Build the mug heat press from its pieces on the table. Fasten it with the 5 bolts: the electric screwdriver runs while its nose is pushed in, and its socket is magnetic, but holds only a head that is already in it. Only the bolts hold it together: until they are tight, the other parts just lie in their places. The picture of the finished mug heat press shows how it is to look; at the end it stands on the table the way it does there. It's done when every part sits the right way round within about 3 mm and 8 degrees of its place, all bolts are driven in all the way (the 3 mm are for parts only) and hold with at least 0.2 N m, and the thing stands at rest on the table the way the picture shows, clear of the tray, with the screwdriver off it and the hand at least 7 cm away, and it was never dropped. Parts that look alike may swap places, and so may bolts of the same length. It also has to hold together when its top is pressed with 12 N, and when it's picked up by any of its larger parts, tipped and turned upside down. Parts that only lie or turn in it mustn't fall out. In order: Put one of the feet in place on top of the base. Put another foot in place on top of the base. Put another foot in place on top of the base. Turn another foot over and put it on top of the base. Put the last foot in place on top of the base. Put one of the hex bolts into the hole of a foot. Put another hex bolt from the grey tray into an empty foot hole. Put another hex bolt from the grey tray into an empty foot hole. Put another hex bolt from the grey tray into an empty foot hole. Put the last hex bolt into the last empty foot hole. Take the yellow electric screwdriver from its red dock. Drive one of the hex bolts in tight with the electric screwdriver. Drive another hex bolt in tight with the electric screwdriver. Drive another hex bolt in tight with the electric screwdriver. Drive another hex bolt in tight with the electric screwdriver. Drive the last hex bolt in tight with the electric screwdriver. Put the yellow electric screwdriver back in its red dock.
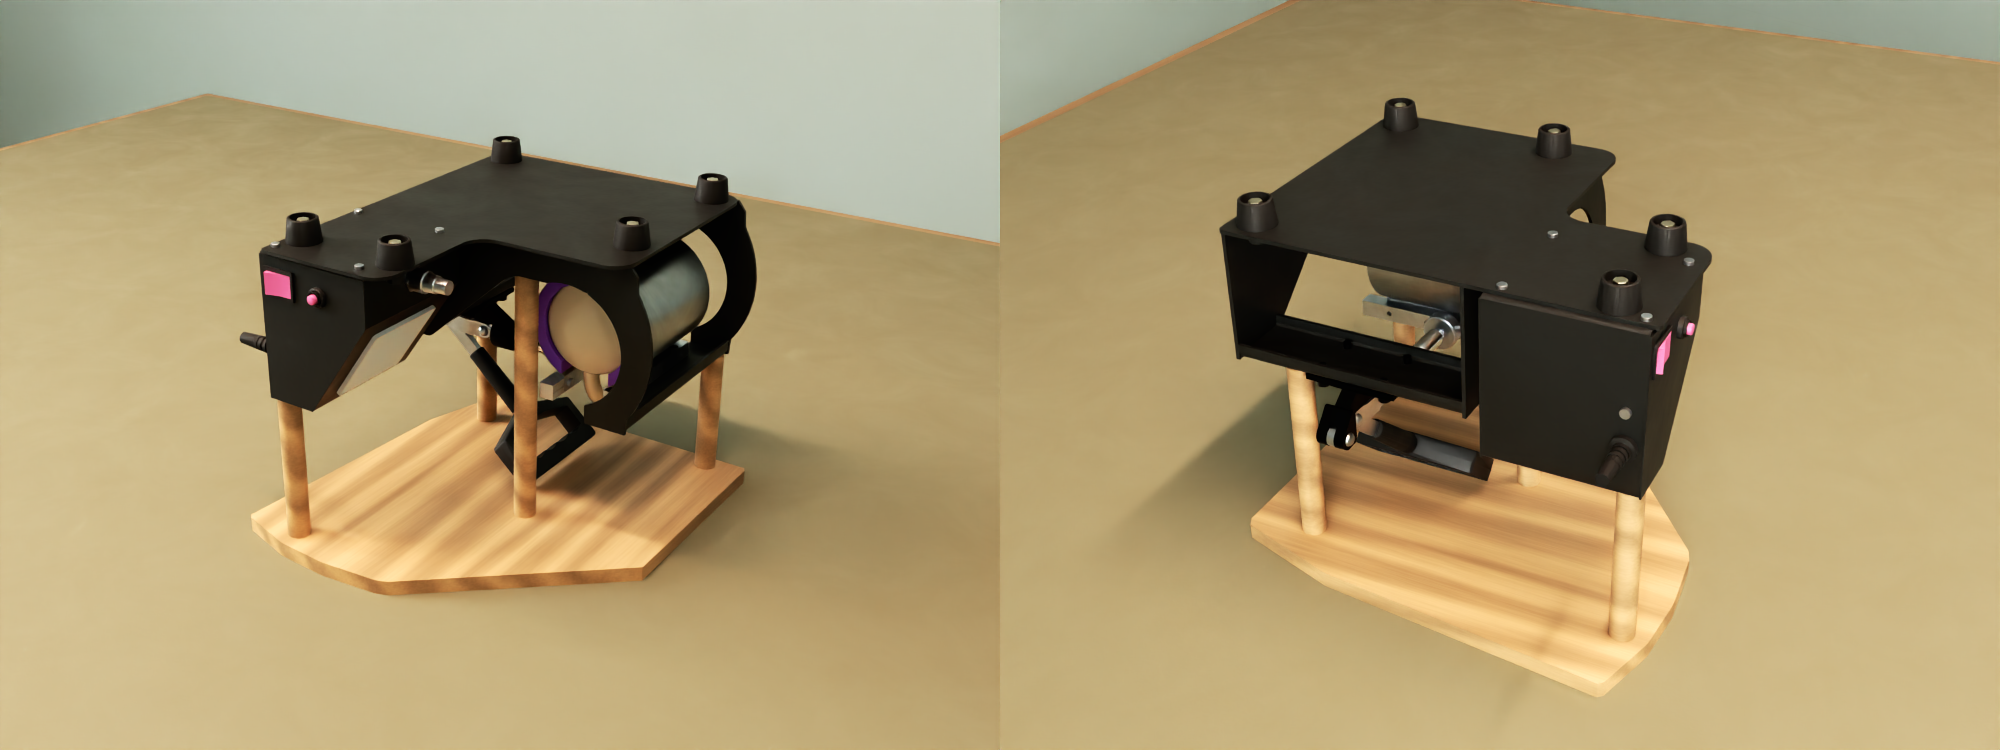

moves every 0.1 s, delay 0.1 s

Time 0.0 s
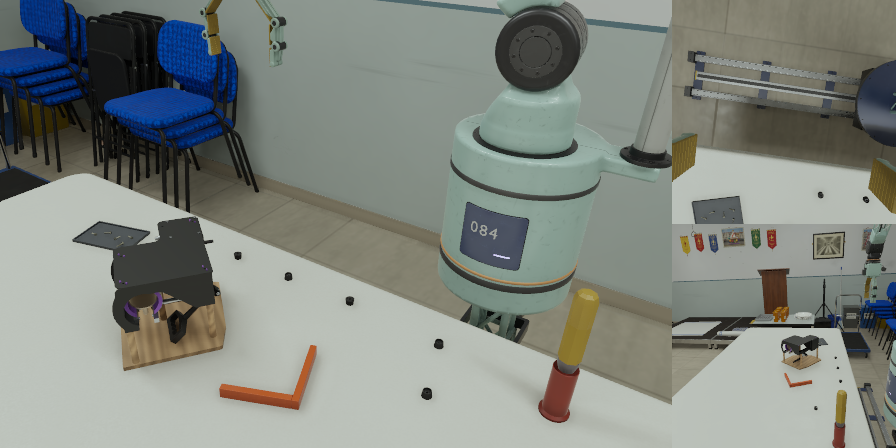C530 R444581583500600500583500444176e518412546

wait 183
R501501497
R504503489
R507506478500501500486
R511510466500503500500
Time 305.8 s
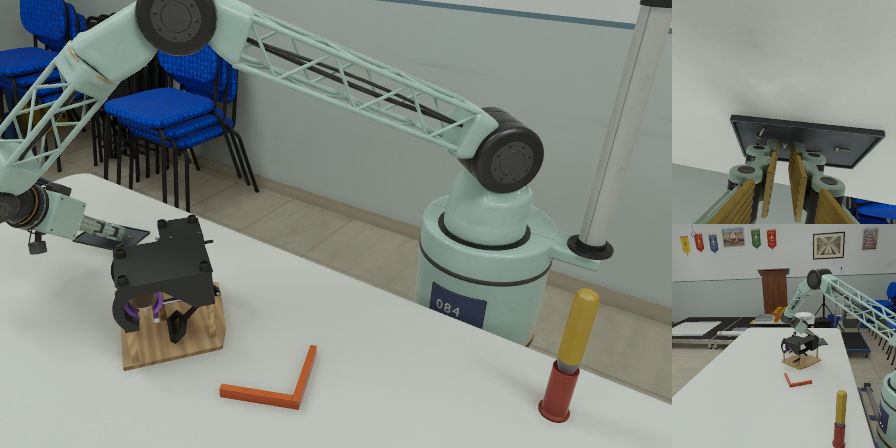C530 R369668532529563571408500538006e434539489

R500499500
hold
R500501500
hold
hold
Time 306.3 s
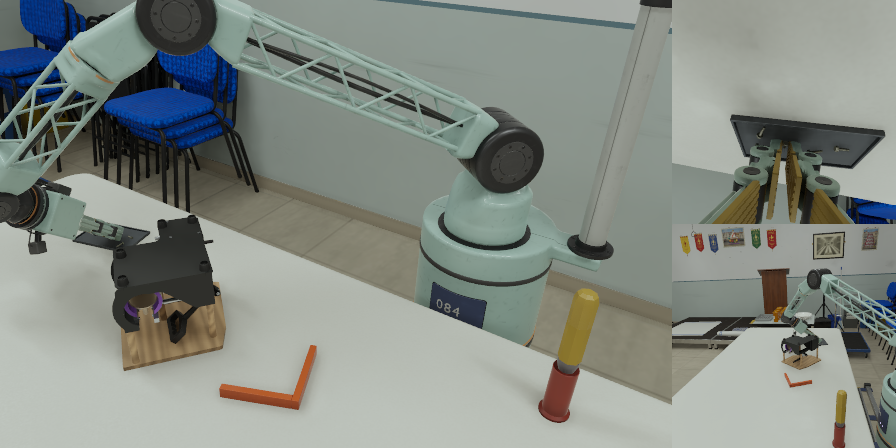C530 R369668532529563571408500538006e434539489

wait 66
R501498500
R502490498499500500500
R505480493497499500500
R512471484492495499500
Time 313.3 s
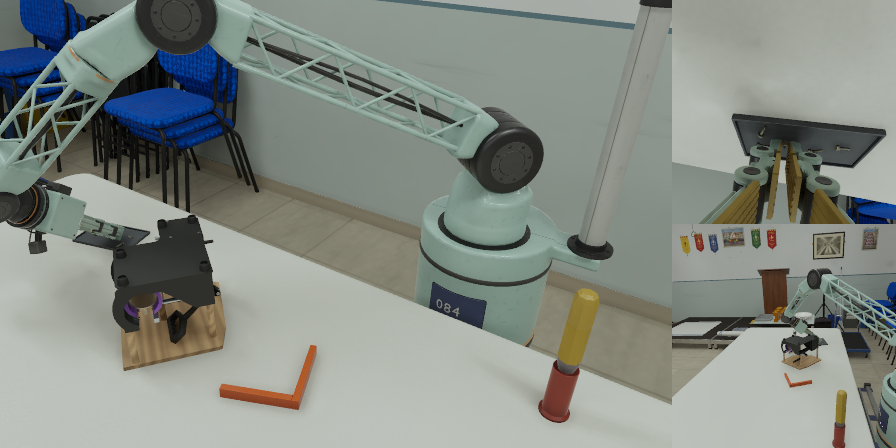C530 R369665531529564571408500538006e436535489

R517469478486492498500
R519470475480490498500
R518475475476488497500
R518476476474487497500
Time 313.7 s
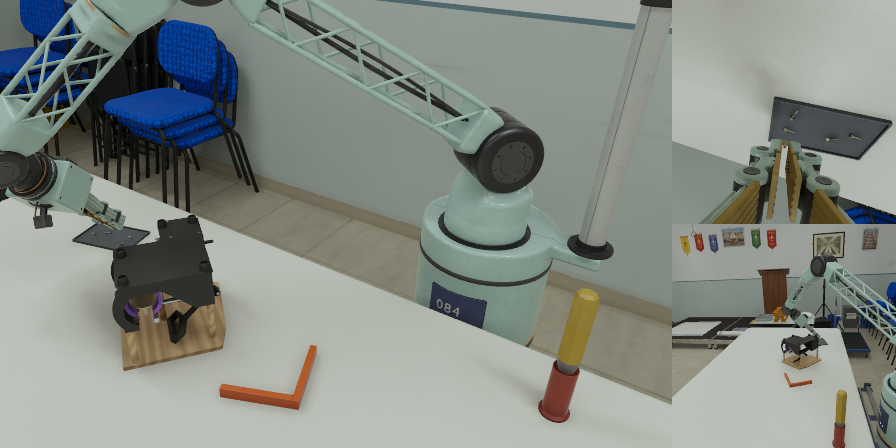C530 R376654522522577560403509524006e451511491

R517476476473488497500
R517475478473488496500
R517476478473488496500
R517476477473488496500
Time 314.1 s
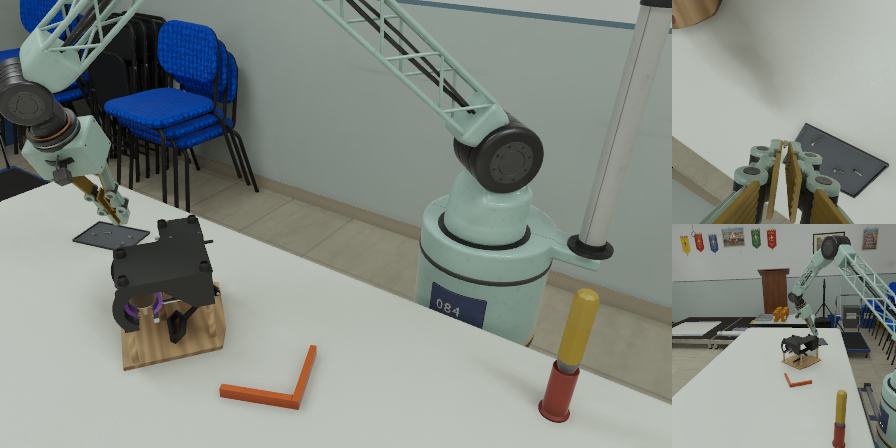C530 R384643512517593534402518499006e466492500

R517475478473488496500
R517475478473488495500
R517474478473488495500
R516475478473487496500
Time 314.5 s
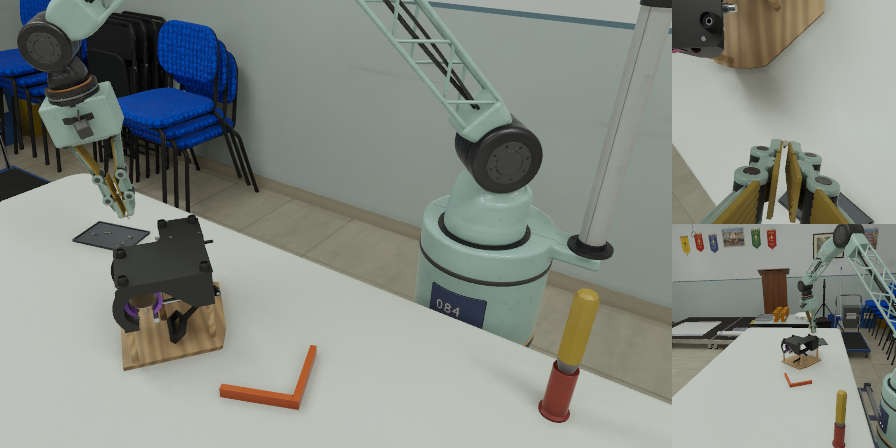C530 R392633503518598503405518473006e475482509

R517475478473487496500
R517476477473487495500
R518477475474488495500
R519481474478490496500
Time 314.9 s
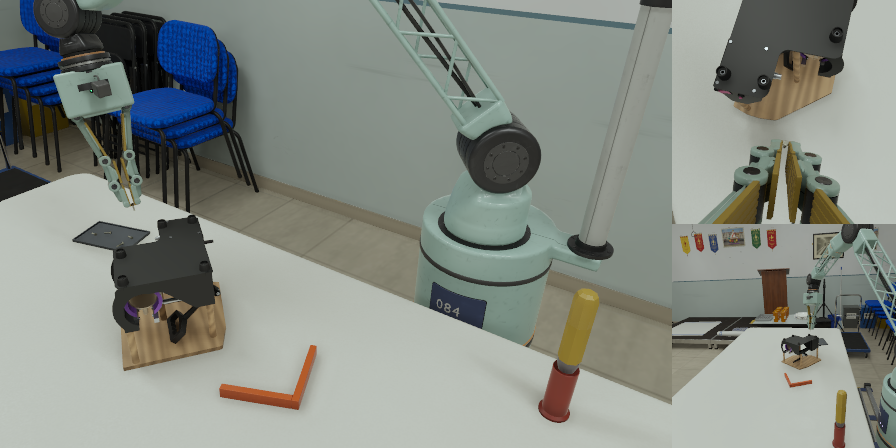C530 R399622493525593474414509450006e478479517

R518487475483493497500
R512500483490496497500
R506509492495498498500
R502509497
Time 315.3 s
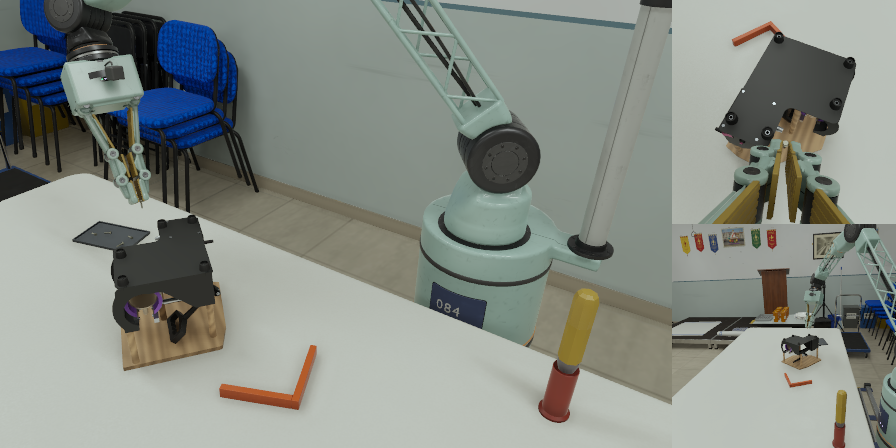C530 R406619484530586460419501441006e478480518

R501503499498500499500
hold
hold
hold
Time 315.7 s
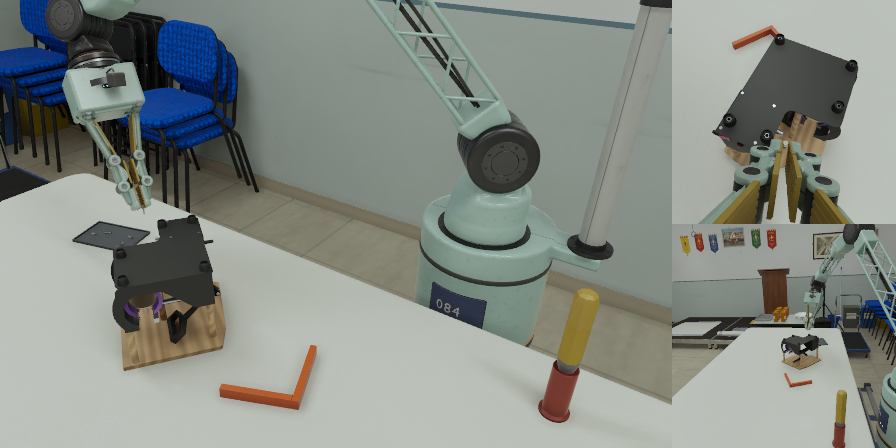C530 R406621484531585458419501441006e477481518

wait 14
R503501500
R511501500
R517503501
R517506501
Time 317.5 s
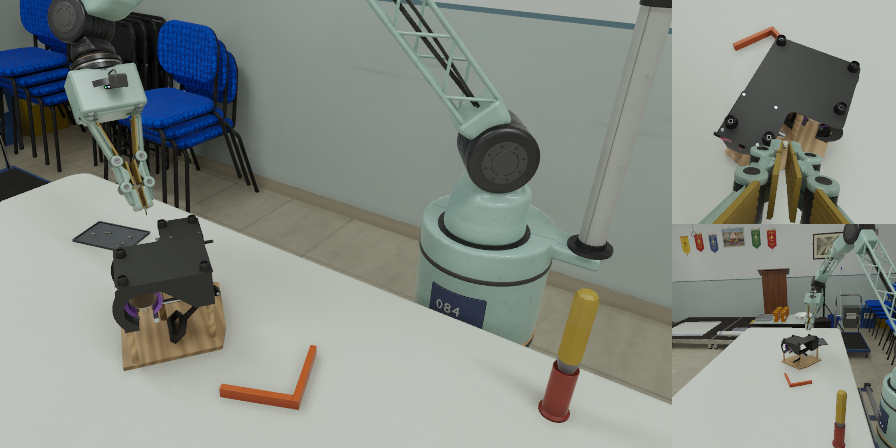C530 R409621484531585458419501441006e479479518

R512508500
R506505500
R501503500
R499502500
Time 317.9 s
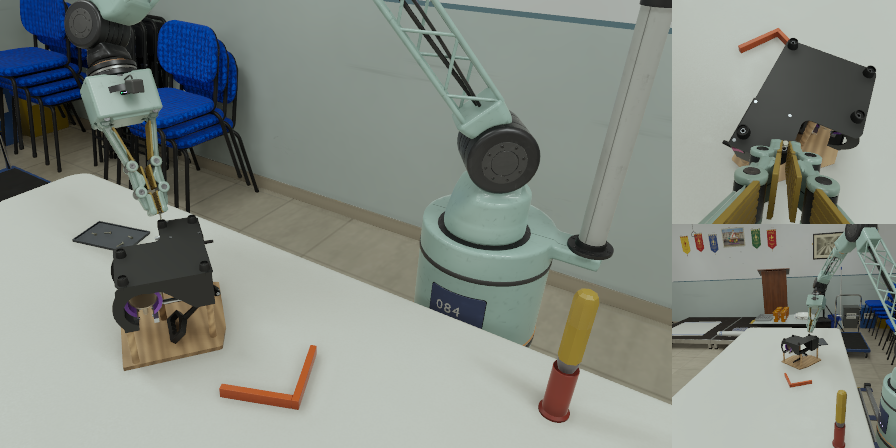C530 R414624484531585458419500441006e480478518

R499502500
R500502500
hold
hold
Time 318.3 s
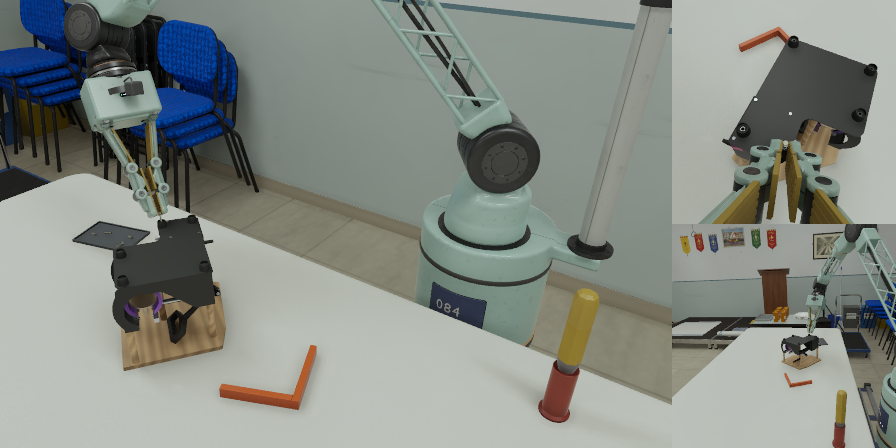C530 R413625484531585458419501441006e479479518

hold
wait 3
R500500500499500500500
hold
hold
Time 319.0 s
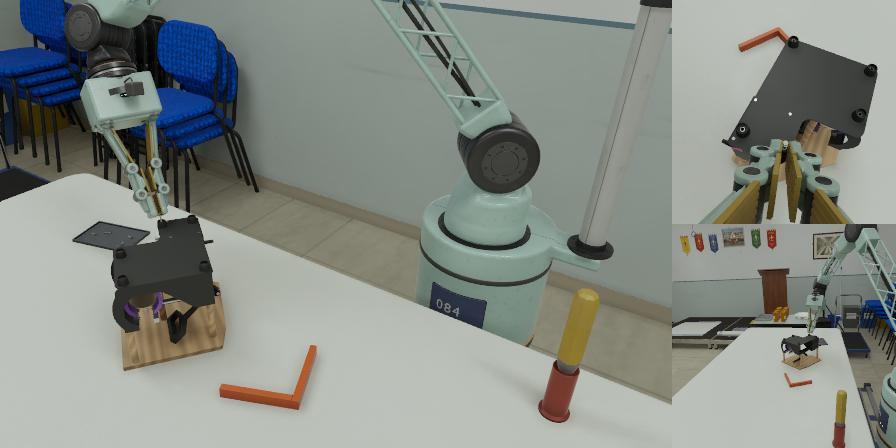C530 R413625484531585457419500441006e479479519

hold
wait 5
R500500500499500500500
R500501500498500500500
hold
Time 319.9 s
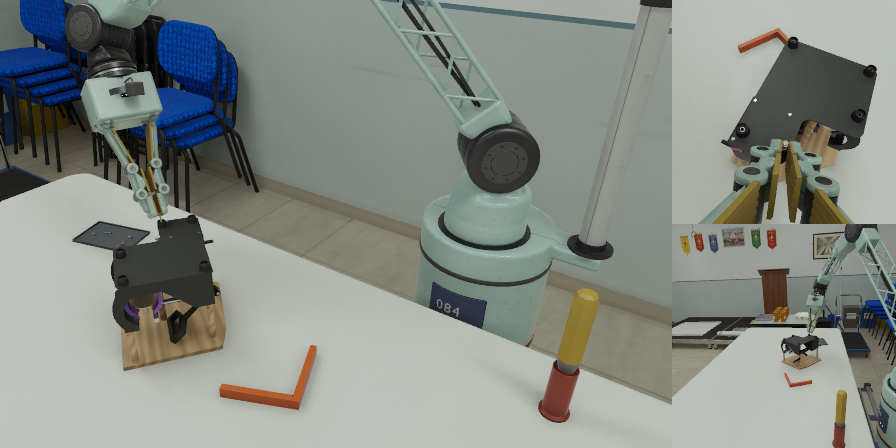C530 R413625484531584456419499441006e479479519

R500501500499500500500
R500501500499500499500
hold
R500501500500500498500
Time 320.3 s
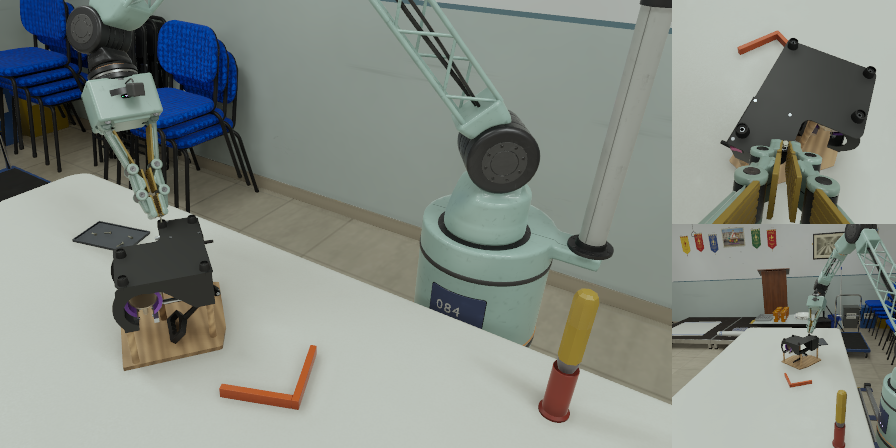C530 R413625484532583455419499441006e478480520

hold
R500501500501500499500
R500500500501500500500
R500500500500500502500
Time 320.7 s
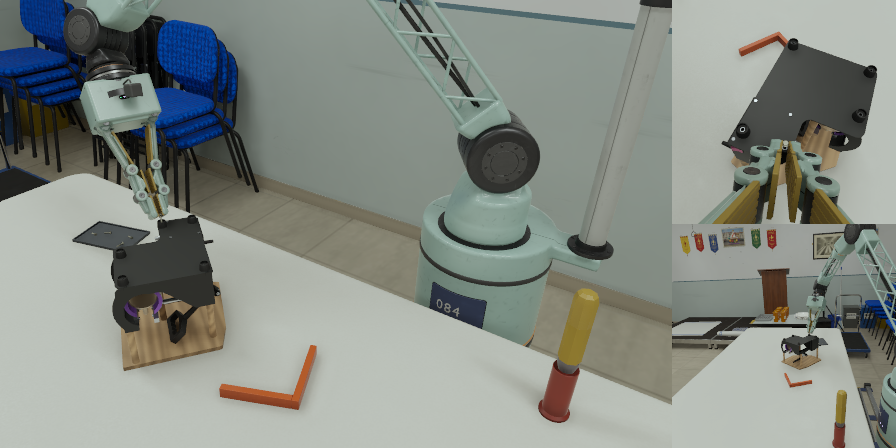C530 R413625484533583456419501441006e477480519

hold
R500500500499500502500
R499501500
R500501500498500500500
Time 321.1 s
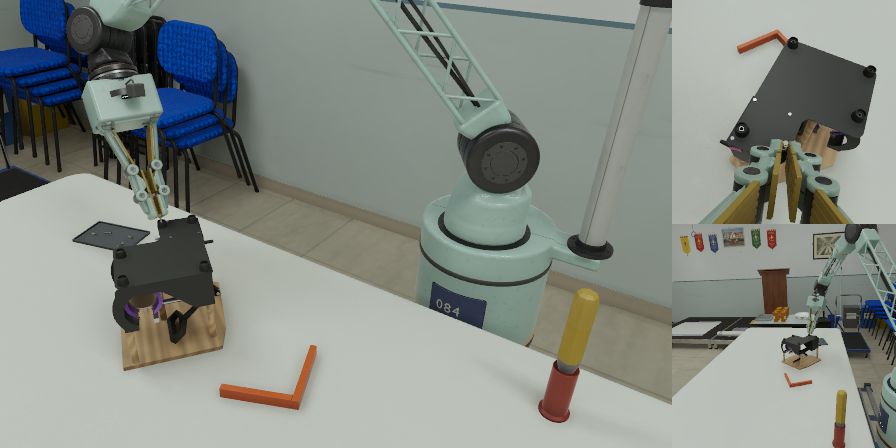C530 R414625484531584455419498441006e478479520

R500501500497500499500
R500501500
R500501500500500498500
R500500500502500498500
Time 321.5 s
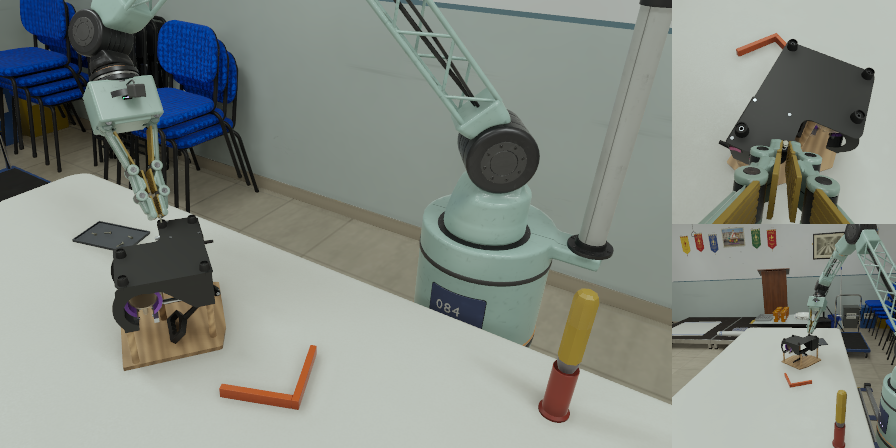C530 R414626484532582453419498441006e477481521

R500501500
hold
R500501500500500501500
R500501500
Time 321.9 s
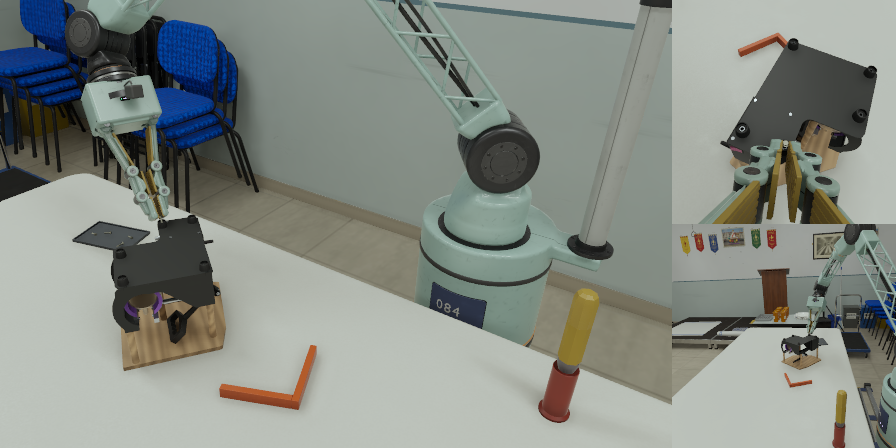C530 R414626484533583454419500441006e477481520

R500501500
hold
hold
hold
hold
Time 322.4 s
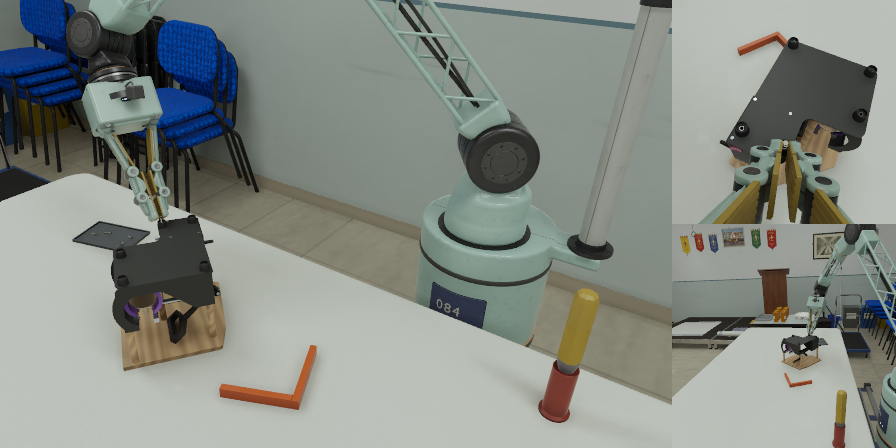C530 R414626484533583454419499441006e477481520

hold
hold
hold
hold
R500500500500500500508
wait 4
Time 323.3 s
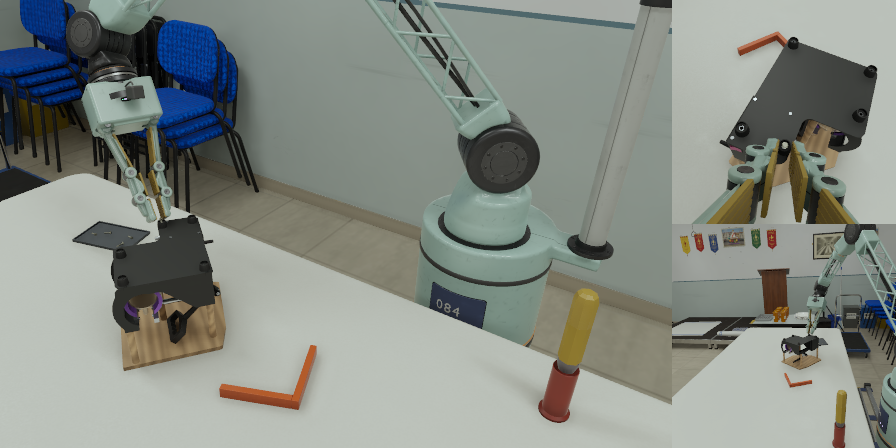C530 R414626484533583454419499441014e477481520

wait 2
R500497500
R500492500
R500487500
R500485500
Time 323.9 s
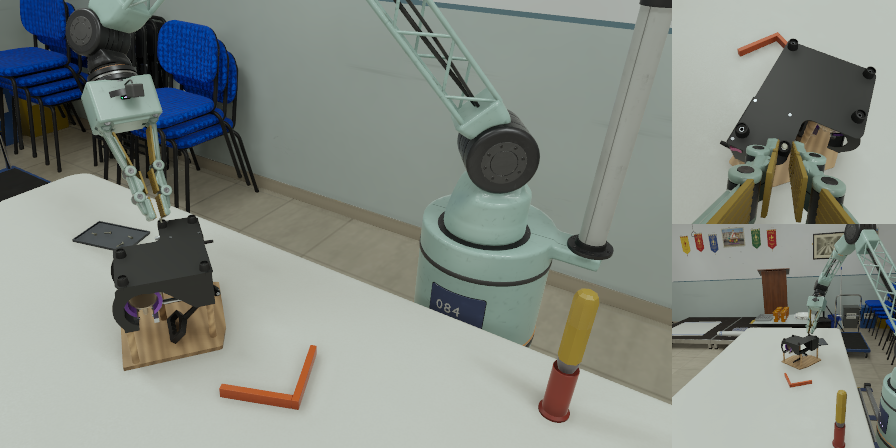C530 R414624484533583454419499441014e478479520

R500489500
R500495500500500500500
hold
hold
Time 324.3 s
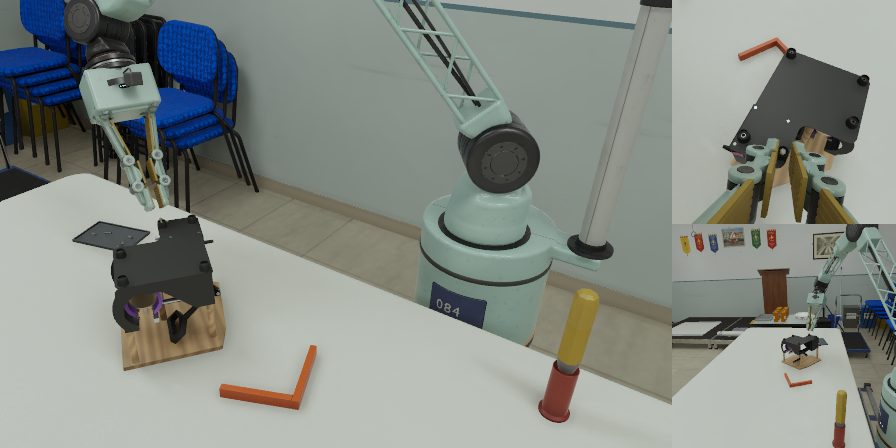C530 R414620484532583455419499441014e480478520

hold
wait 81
R497500503
R493499508501501501500
R485503517502502505500
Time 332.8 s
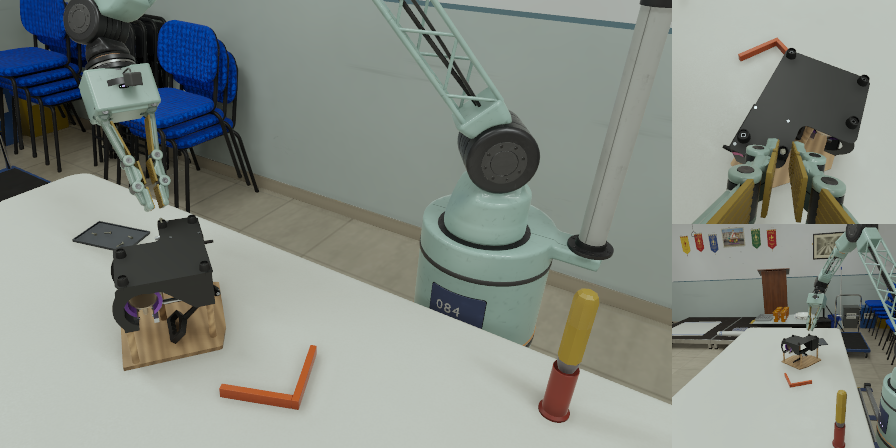C530 R413620485532583455419499441014e480478520

R478510526505501511500
R475516530509499517500
R477517528512496522500
R479516526515494525500
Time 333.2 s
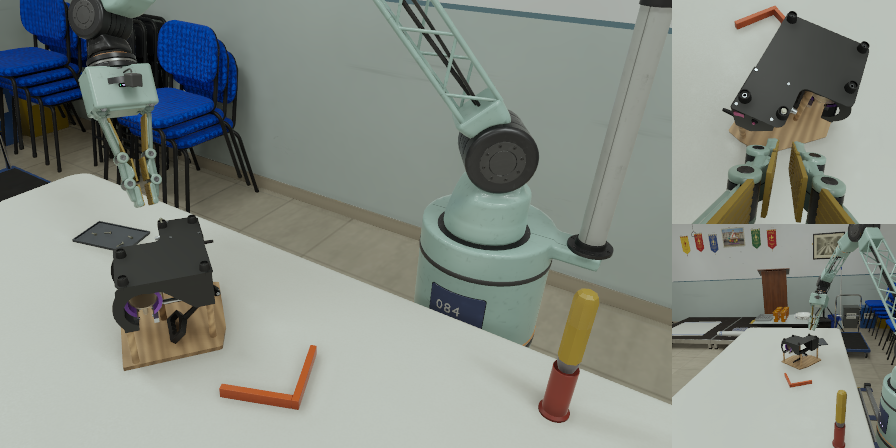C530 R404625495518590461420490440014e483476523

R479516525516492525500
R480517525517491524500
R480517526517490524500
R480517525517490524500
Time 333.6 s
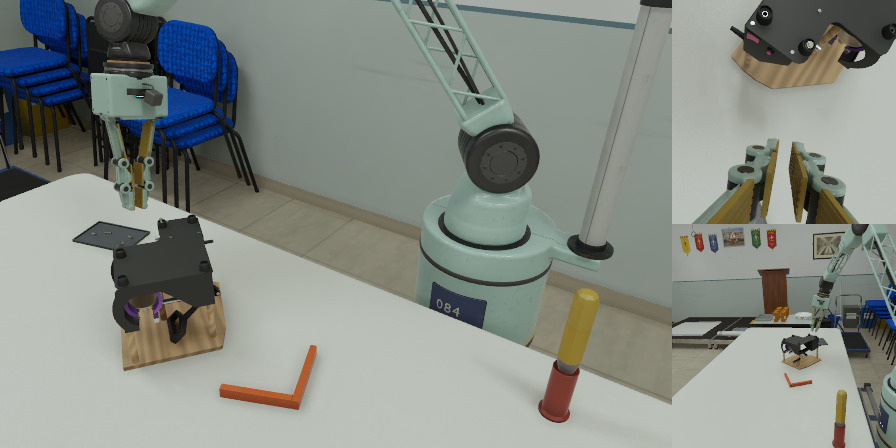C530 R395633506490597480434478428014e491470520

R479517525517489523500
R478518525518489522500
R478518527518488521500
R478519528517488521500
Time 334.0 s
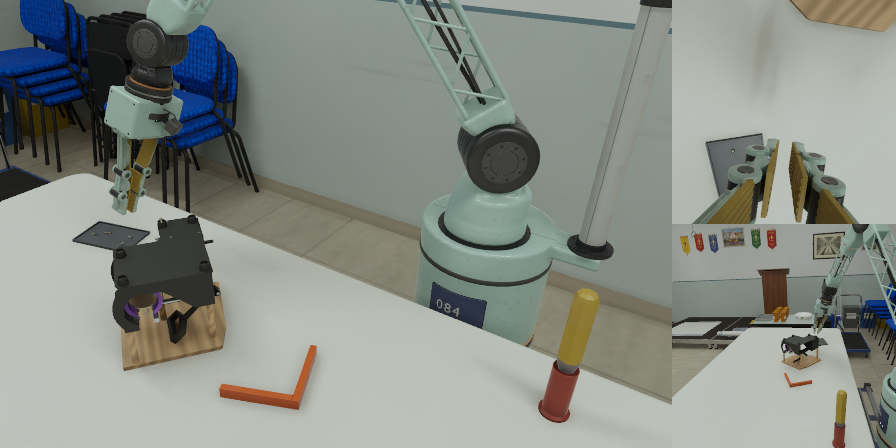C530 R385641517462592496455478413014e491470519

R478521529517487521500
R477524532517486521500
R475524535516488521500
R476524530514490519500
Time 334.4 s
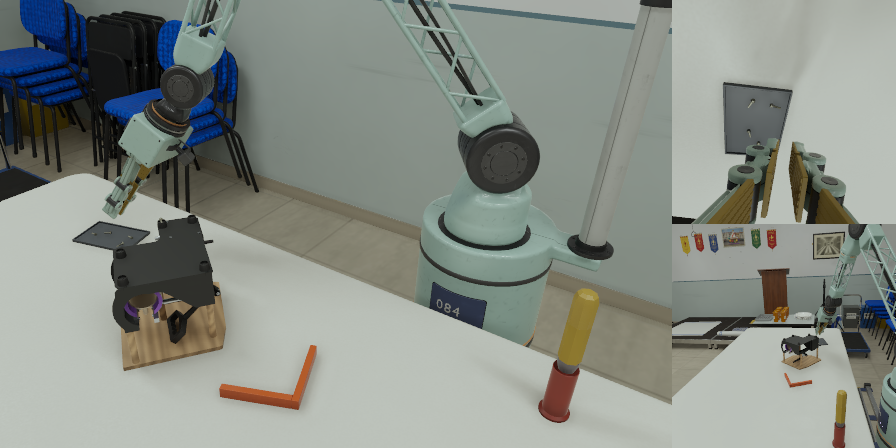C530 R375649529437577506479490403014e478480523

R478524527511494514500
R483523520507497509500
R489521512
R495514506
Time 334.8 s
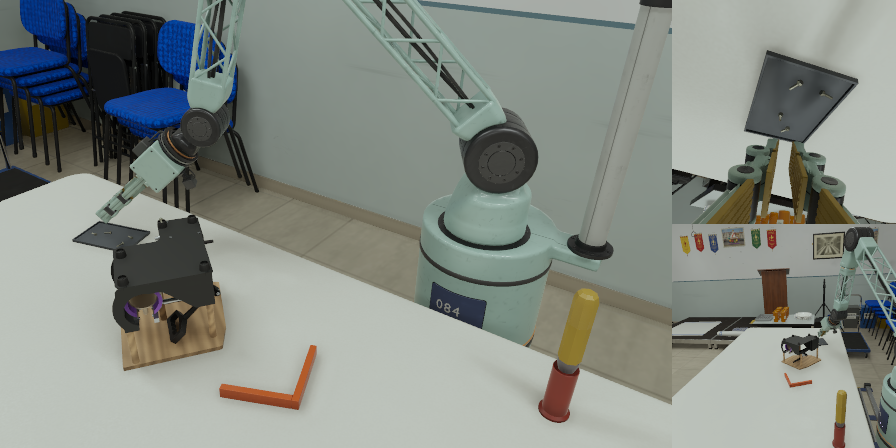C530 R366659539425565508489499401014e465492529

hold
hold
hold
R500501500
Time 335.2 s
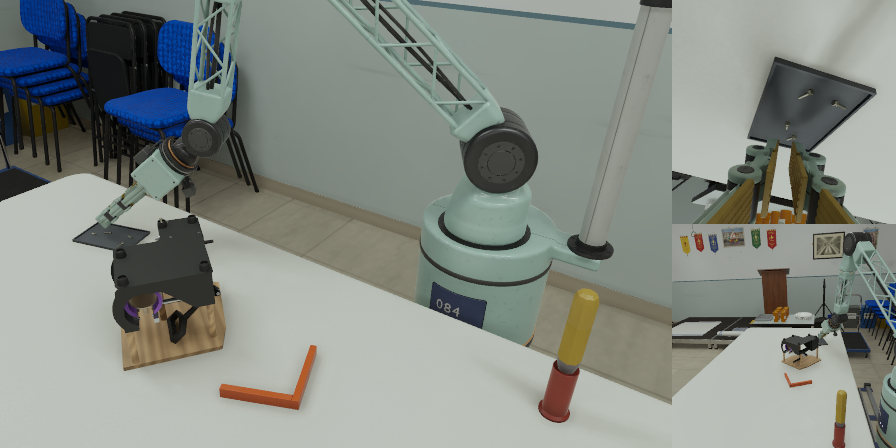C530 R366662540424564509488499401014e463494529

hold
hold
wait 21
R500503500
R500508500
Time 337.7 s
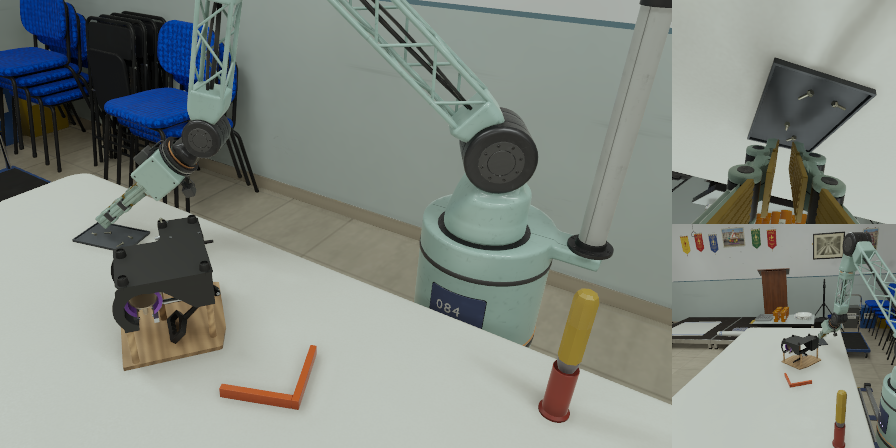C530 R366662540424564509488500401014e463494529

R499513500
R499513501
R499510501
R500506500
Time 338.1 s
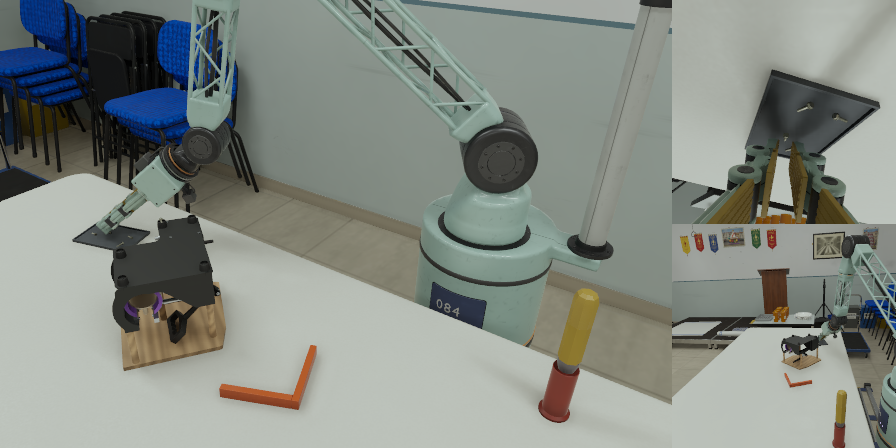C530 R365667540424564509488500401014e459498530

R500504499
R501503500
hold
hold
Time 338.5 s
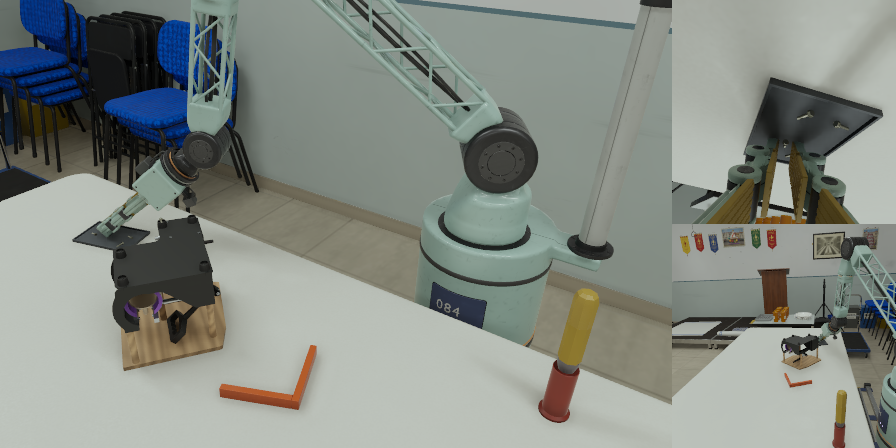C530 R365668540424564509488500401014e458499530

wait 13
R501501500
hold
hold
hold
hold
R500502500500500500493
R500502500500500500493
R500502500500500500493
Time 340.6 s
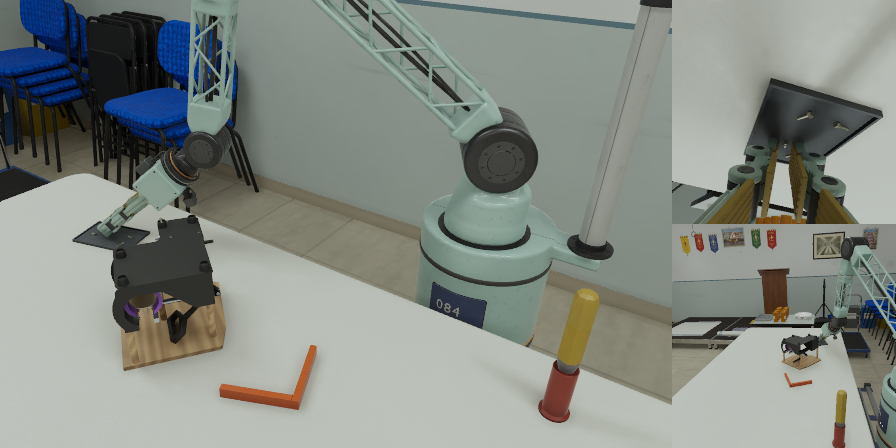C530 R365668540424564509488500401014e458499530

R500501500
R500501500500500499500
hold
hold
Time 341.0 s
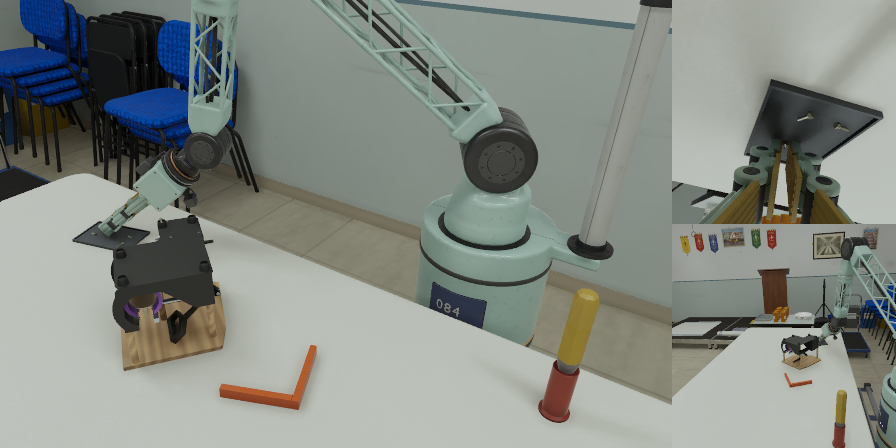C530 R365668540424564509488500401007e458499530

hold
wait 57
R501497499
R504489497501499500500
R510480493504496501500
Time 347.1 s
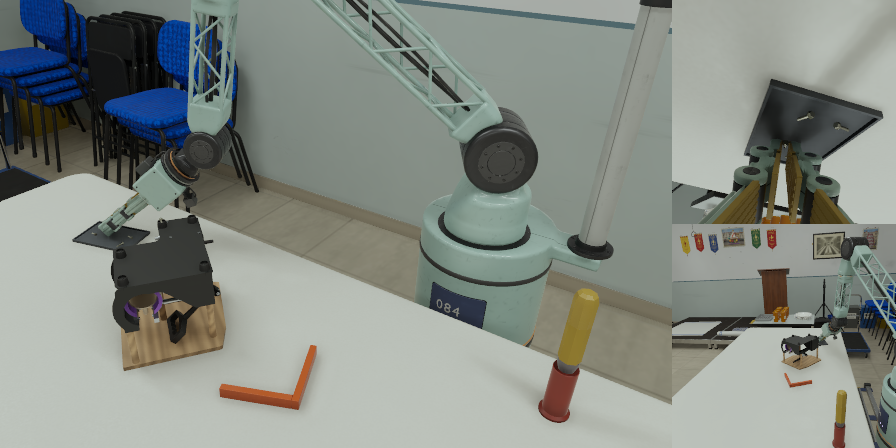C530 R366667540424564509488500401007e460497529

R519475487509490502500
R524476485514484503500
R522481486517481504500
R517486488518479505500
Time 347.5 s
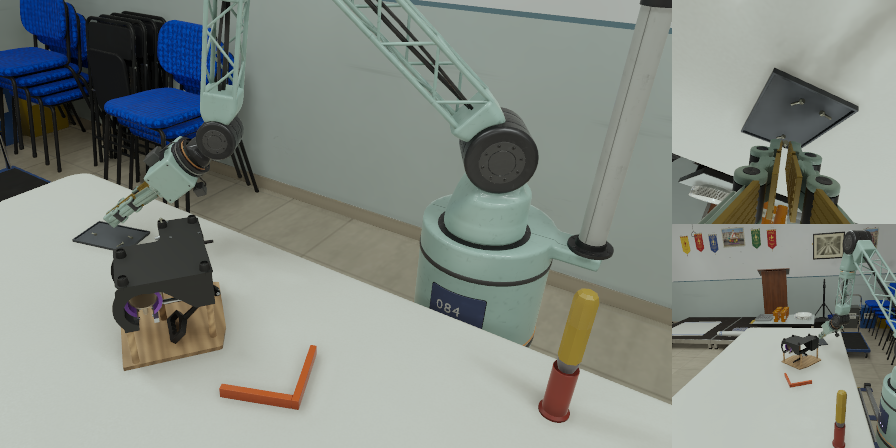C530 R374657535420560506505515401007e467490528

R515489489518478505500
R514490490518478505500
R514490489518478505500
R514490490517479505500
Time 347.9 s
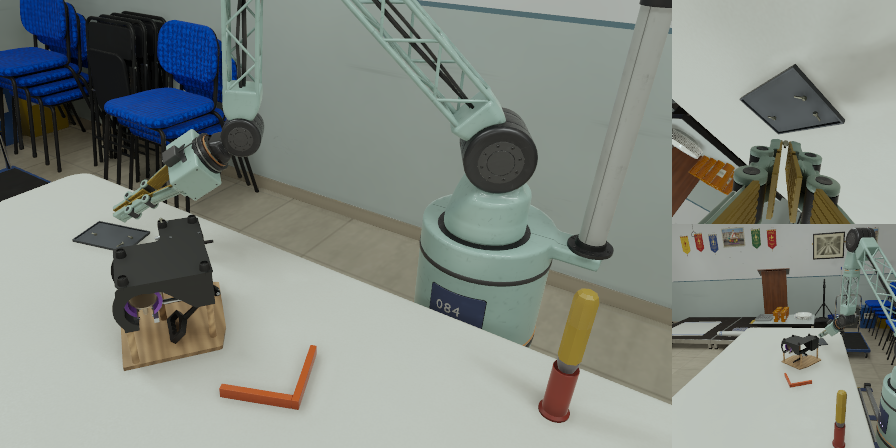C530 R381652530416555496531542415007e469489532

R515490491517479505500
R514491490518478505500
R514490490518478505500
R514491490517478505500
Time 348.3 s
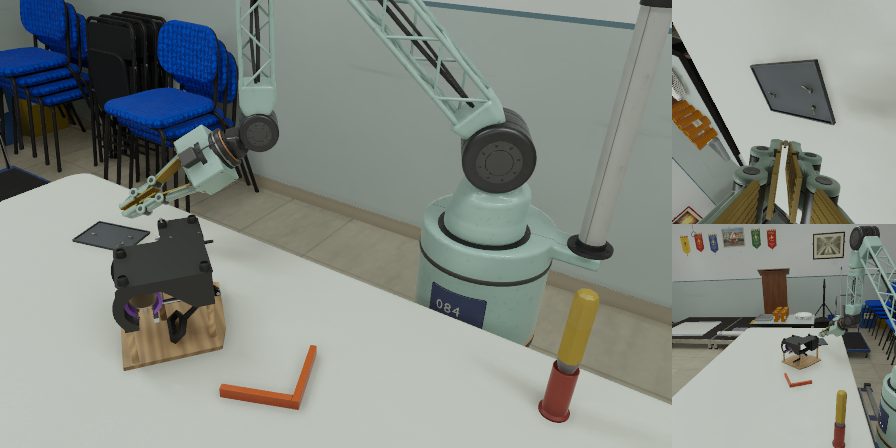C530 R387648526415551485549565442007e472486537

R515491491517478505500
R515491491518478505500
R515489490518478505500
R514490490518478504500
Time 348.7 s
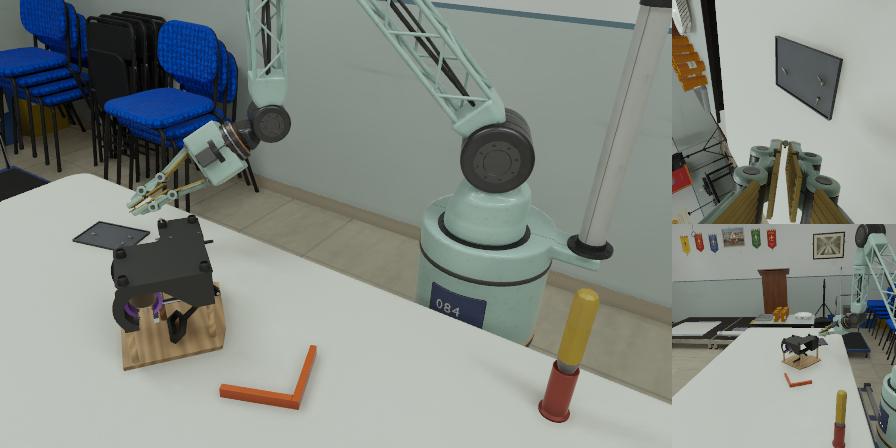C530 R393644522418551473556580479007e477483541

R514490491518478504500
R515490490518477504500
R515491491518478504500
R514490491518478504500
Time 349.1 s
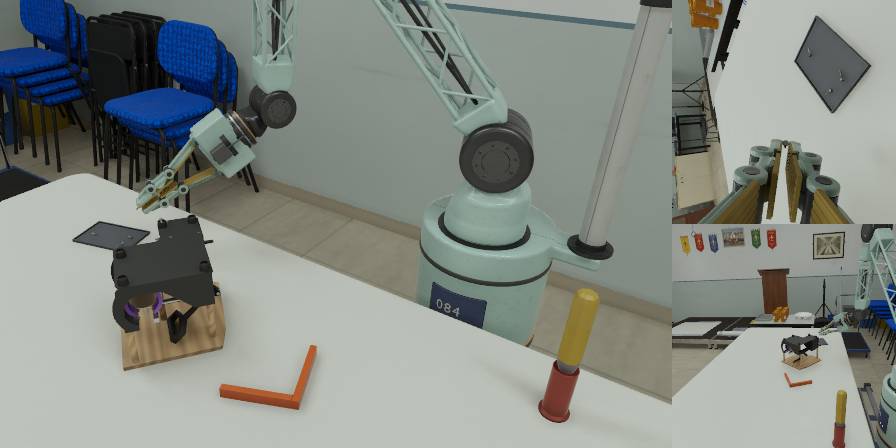C530 R400640518425554463551584519007e486477543

R514490490518479504500
R515490491518479504500
R515491490518479504500
R514491491518478504500
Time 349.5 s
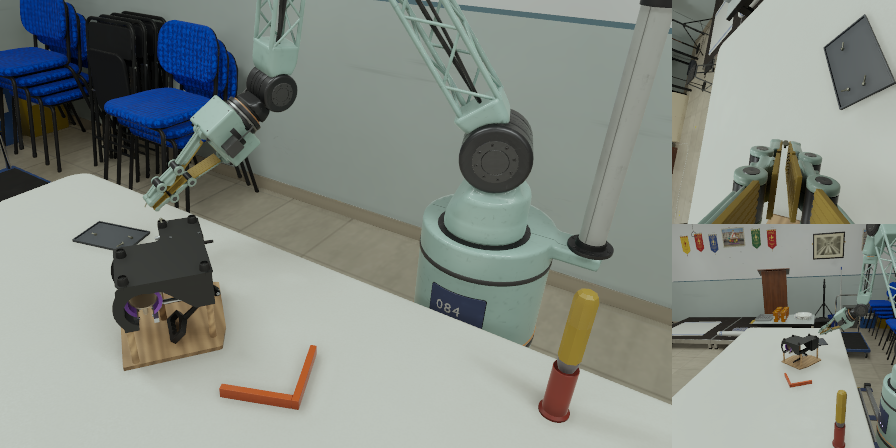C530 R406635514433560457534577554007e495470541

R514490490518478504500
R514490490518479504500
R515490490519480504500
R515491490519480504500
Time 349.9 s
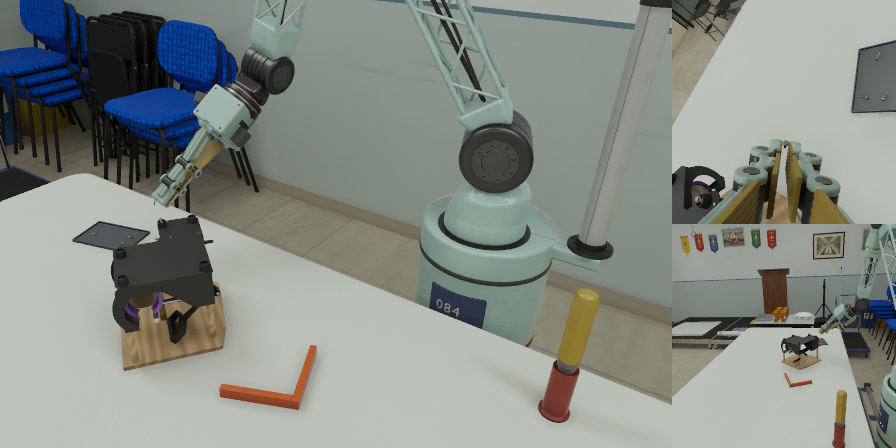C530 R412631510442568454507560580007e505463536

R515491490518479504500
R514491490518479503500
R515491490519480503500
R516489490519480504500
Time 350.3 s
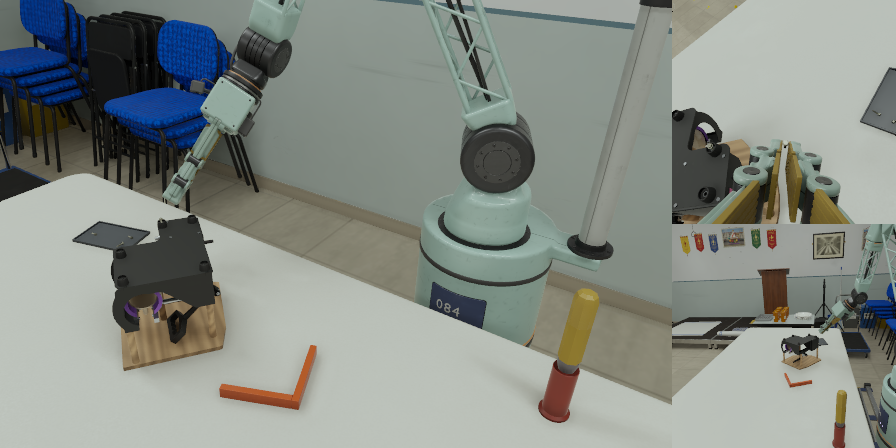C530 R418627506451576458477535591007e516457529

R517489489518480504500
R520488486517480504500
R524488483515483503500
R523490484512487502500
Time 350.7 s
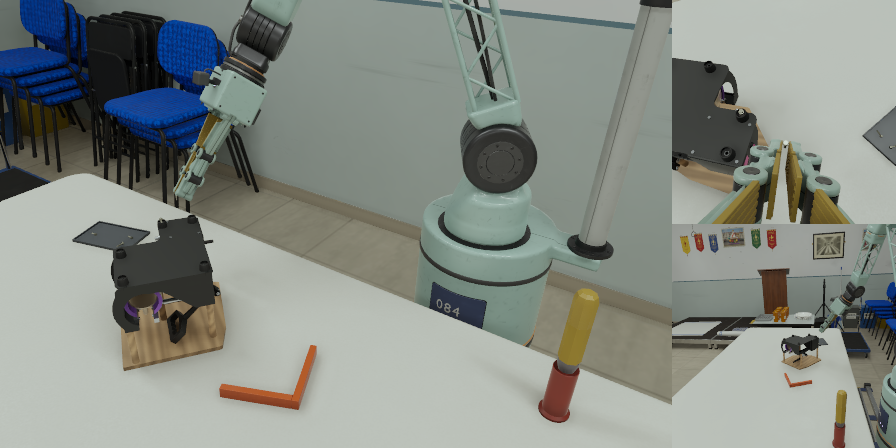C530 R426622501456583466449509586007e529452521

R518496488507492501500
R511502493
R505503497
hold
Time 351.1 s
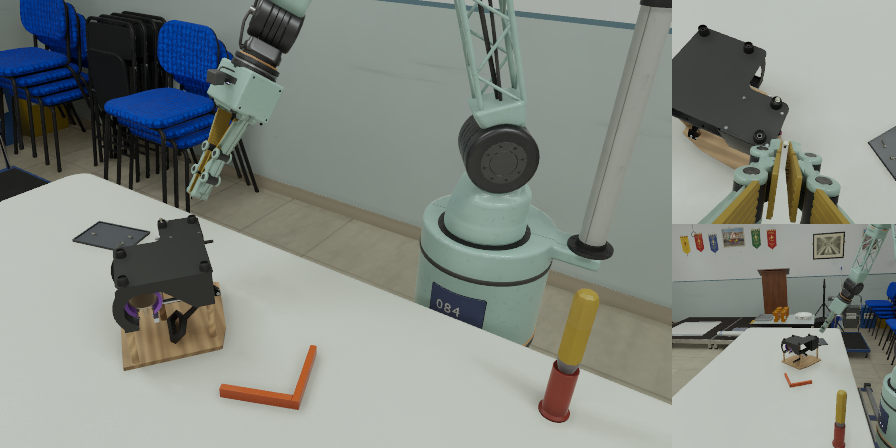C530 R433621496457585470442500581007e535450519

hold
hold
hold
hold
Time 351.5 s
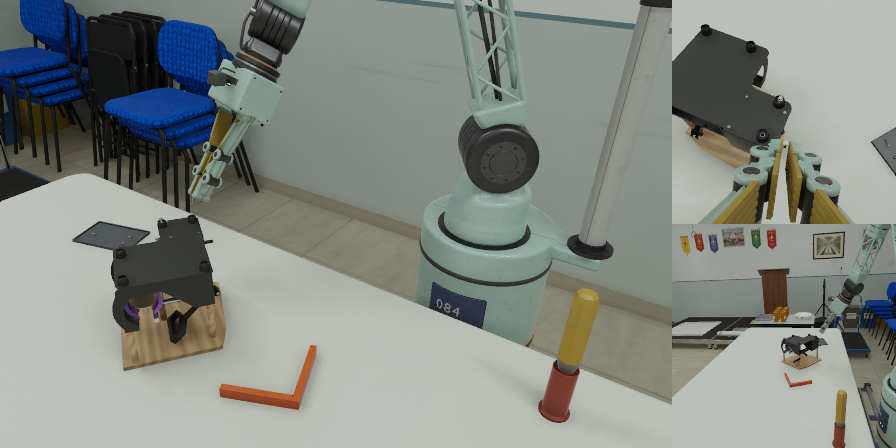C530 R433621496458585469441501581007e535450519

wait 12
R500500499
R501500492
R502501483499500499500
R502504479
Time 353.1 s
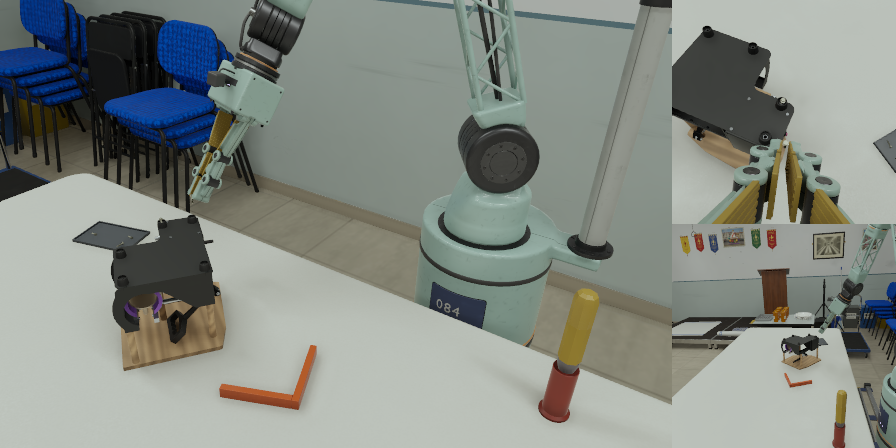C530 R434621493458585468442502581007e534450517

R501507482
R501507489499499500500
R500505496
R500503500
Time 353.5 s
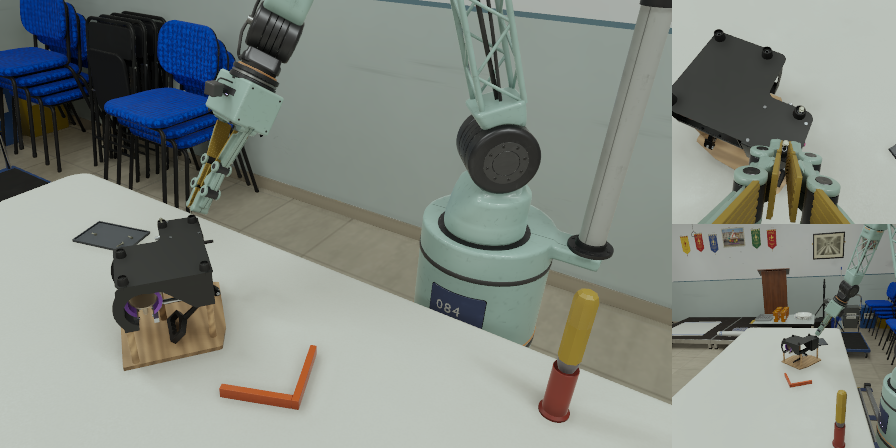C530 R434624488459585468441502581007e532451515

R500503500499500500500
hold
R500501500
hold
